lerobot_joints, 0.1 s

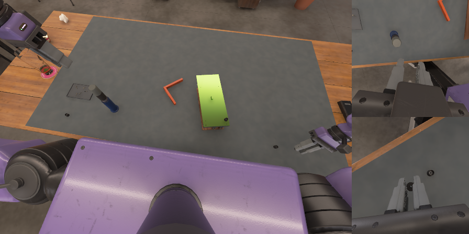R joints 146 54 -33 90 -2 -74 4, 263 -550 67, -35 35 -87, 43 88 19, 15. L joints 114 96 99 118 -8 -143 76, 349 390 372, 6 -24 -97, -19 -96 22, 27. Torso joints 743. Base. Camera 105 8 672, 36 5 -93, 14 -99 0
{"right_j1.pos": 145.7, "right_j2.pos": 54.1, "right_j3.pos": -33.4, "right_j4.pos": 89.8, "right_j5.pos": -1.6, "right_j6.pos": -73.7, "right_j7.pos": 3.9, "right_grip.pos": 16, "left_j1.pos": 114.3, "left_j2.pos": 96.3, "left_j3.pos": 98.7, "left_j4.pos": 118.2, "left_j5.pos": -8.0, "left_j6.pos": -142.8, "left_j7.pos": 76.0, "left_grip.pos": 28, "t1.pos": 742.7, "forward.pos": 0.0, "left.pos": 0.0, "turn_left.pos": 0.0}

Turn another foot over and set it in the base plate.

{"right_j1.pos": 155.0, "right_j2.pos": 54.3, "right_j3.pos": -35.5, "right_j4.pos": 97.0, "right_j5.pos": 6.5, "right_j6.pos": -78.3, "right_j7.pos": 0.9, "right_grip.pos": 0, "left_j1.pos": 116.2, "left_j2.pos": 97.7, "left_j3.pos": 89.2, "left_j4.pos": 119.6, "left_j5.pos": -16.0, "left_j6.pos": -116.2, "left_j7.pos": 46.5, "left_grip.pos": 28, "t1.pos": 742.6, "forward.pos": 0.0, "left.pos": 0.0, "turn_left.pos": 0.0}
